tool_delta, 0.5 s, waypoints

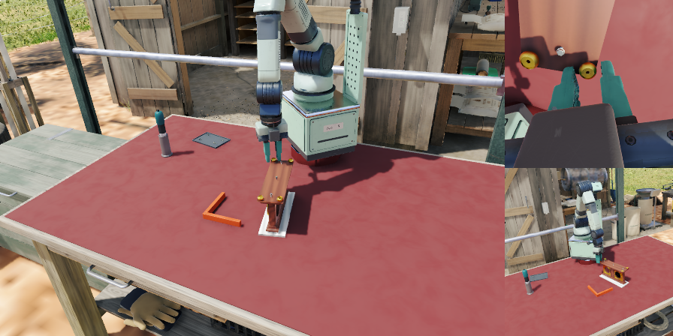R 25 620 1138, 0 100 0, -98 0 -17, 26. Camera 760, -3 50 87, 100 7 0

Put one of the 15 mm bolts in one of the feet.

R499502486500500500500
